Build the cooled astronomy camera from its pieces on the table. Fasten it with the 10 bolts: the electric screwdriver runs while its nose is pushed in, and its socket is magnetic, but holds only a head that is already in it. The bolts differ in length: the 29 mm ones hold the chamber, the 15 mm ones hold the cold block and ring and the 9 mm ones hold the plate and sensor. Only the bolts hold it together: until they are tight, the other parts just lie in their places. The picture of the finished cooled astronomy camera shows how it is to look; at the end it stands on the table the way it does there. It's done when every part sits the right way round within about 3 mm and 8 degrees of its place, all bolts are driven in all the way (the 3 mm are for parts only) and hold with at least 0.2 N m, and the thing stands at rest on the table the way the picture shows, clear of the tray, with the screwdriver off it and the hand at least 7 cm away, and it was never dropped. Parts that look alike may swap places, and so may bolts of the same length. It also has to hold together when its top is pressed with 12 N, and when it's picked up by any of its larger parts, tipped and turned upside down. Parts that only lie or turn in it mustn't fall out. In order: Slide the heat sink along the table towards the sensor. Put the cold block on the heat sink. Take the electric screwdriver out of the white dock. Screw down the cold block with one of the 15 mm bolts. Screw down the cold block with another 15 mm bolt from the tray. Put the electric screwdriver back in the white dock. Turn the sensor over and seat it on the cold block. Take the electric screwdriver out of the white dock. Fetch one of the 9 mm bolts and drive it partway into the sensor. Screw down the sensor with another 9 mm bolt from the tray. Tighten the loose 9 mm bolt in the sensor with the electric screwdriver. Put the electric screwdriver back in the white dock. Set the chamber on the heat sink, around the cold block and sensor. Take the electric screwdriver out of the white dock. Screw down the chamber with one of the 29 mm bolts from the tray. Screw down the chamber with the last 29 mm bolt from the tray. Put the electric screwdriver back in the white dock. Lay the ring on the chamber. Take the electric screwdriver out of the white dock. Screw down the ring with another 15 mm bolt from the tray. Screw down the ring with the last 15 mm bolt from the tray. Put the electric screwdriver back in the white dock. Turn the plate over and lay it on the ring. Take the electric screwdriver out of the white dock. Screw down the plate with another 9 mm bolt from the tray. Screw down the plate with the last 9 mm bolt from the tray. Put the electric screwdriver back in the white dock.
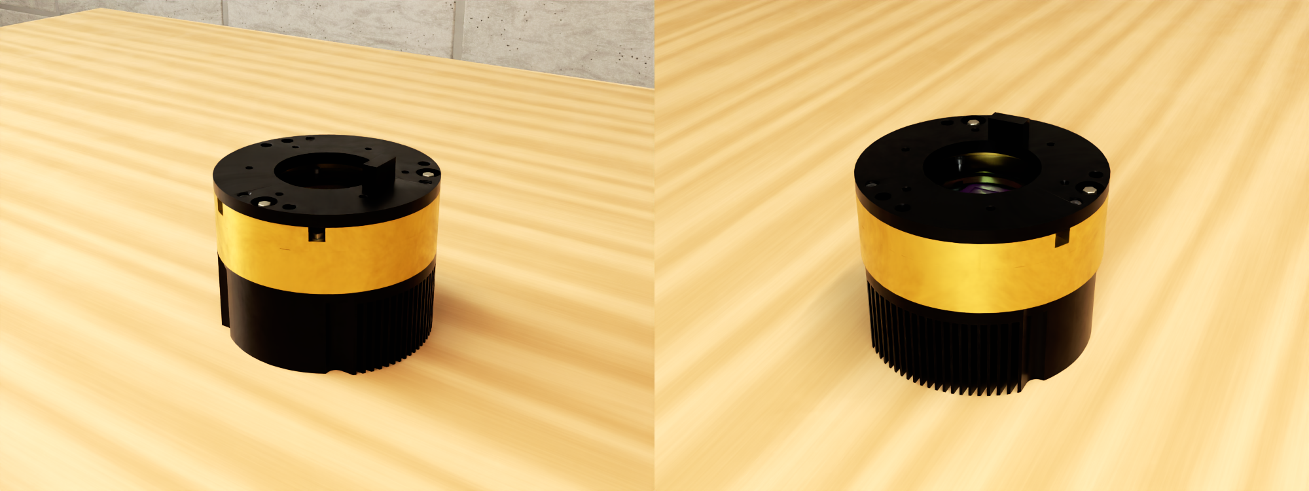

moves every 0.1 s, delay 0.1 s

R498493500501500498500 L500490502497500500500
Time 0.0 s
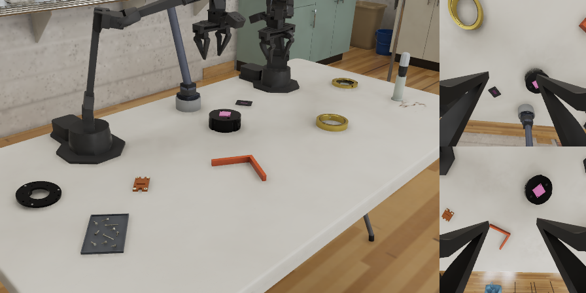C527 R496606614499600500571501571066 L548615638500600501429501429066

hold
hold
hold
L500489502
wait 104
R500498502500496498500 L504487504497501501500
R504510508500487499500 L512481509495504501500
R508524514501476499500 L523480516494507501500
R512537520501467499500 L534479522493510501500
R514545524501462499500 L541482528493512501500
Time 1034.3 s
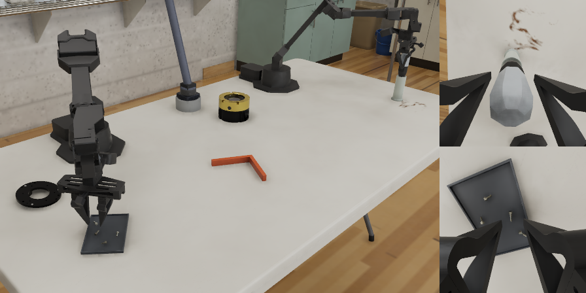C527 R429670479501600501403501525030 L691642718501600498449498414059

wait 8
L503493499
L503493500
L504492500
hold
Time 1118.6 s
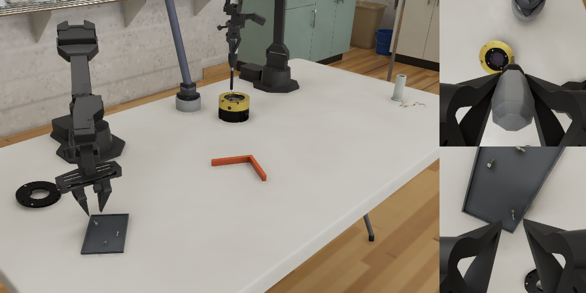C527 R426669489501600501415501447030 L512620675497600497498503600033

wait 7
L501484501
L502485501
L502486502
hold
hold
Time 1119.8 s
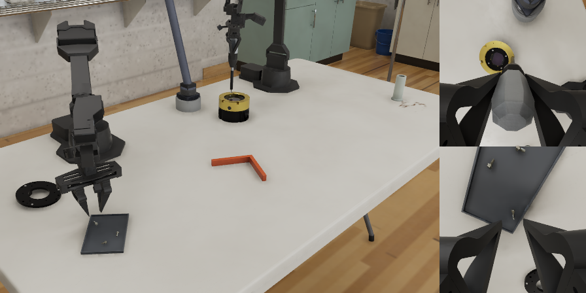C527 R426669489501600501415501447030 L512620675497600497498503600033

hold
hold
hold
hold
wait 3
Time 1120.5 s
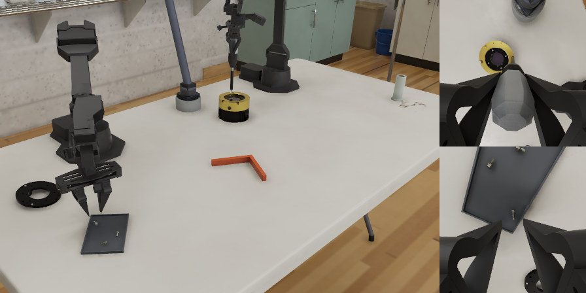C527 R426669489501600501415501447030 L512620675497600497498503600033

hold
hold
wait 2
L502486501
hold
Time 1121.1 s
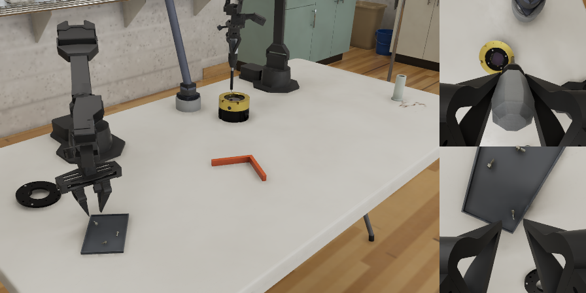C527 R426669489501600501415501447030 L512620675497600497498503600033

hold
L503487501
hold
L503488501
hold
L502488502
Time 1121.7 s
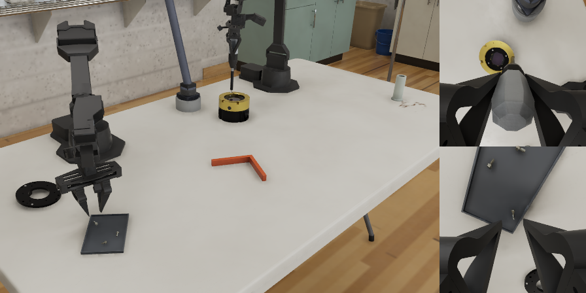C527 R426669489501600501415501447030 L512621675497600497498503600033

L502489502
hold
hold
hold
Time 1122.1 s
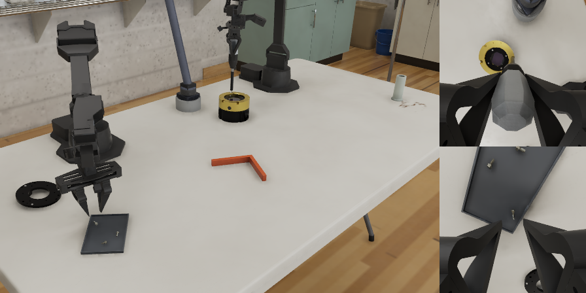C527 R426669489501600501415501447030 L512621675497600497498503600033

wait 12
L501488501
L500486501
L498485500
L498484501
hold
L498485501497500502500
L499485501
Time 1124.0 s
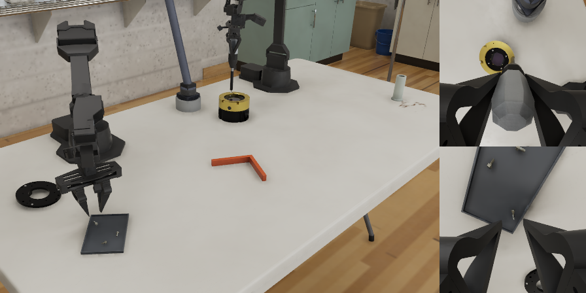C527 R426669489501600501415501447030 L512621675497600497498503600033

hold
hold
L499487500
hold
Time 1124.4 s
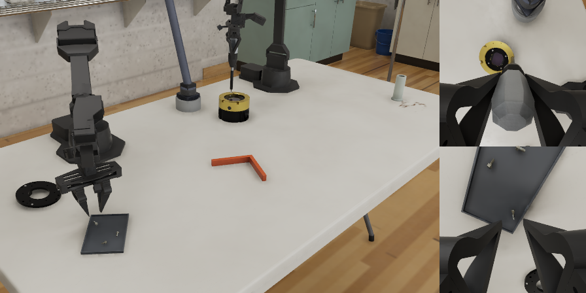C527 R426669489501600501415501447030 L512620675497600497498503600033

hold
hold
hold
hold
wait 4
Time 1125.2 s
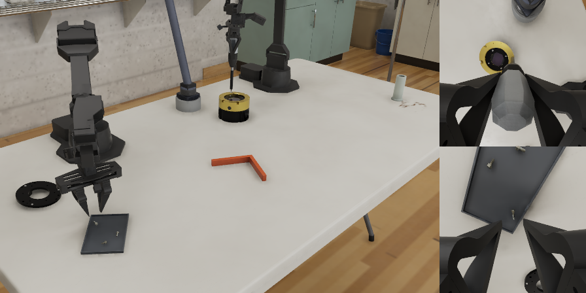C527 R426669489501600501415501447030 L511620675497600497498503600033

hold
hold
hold
hold
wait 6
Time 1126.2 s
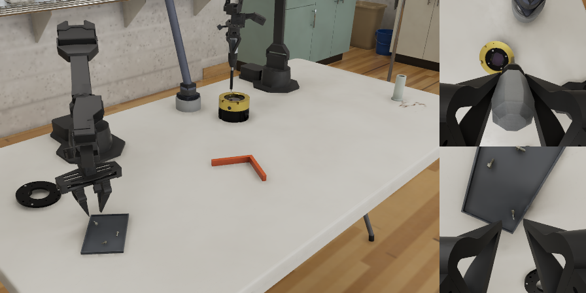C527 R426669489501600501415501447030 L511620675497600497498503600033

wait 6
L500490501
L500491501
hold
L500492501
L500493501
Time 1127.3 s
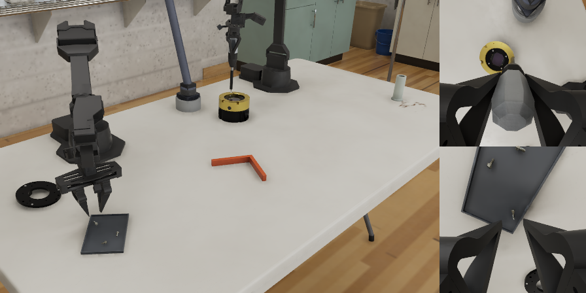C527 R426669489501600501415501447030 L511620675497600497498503600033

L500494501
L500494501
L500494501
hold
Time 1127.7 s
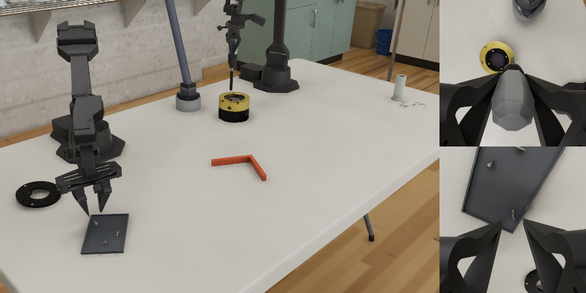C527 R426669489501600501415501447030 L511621675497600496498503600033

hold
hold
hold
hold
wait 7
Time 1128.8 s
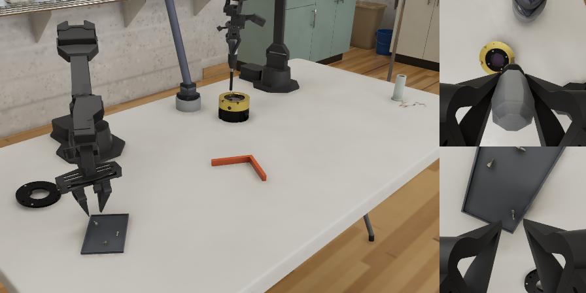C527 R426669489501600501415501447030 L511621675497600496498504600033

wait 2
L500491501
L501488499
L501486498
L502484499
L502484499
hold
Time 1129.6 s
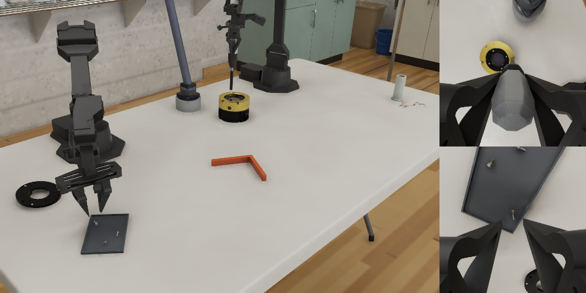C527 R426669489501600501415501447030 L511620675497600496498503600033

hold
L500487499
hold
hold
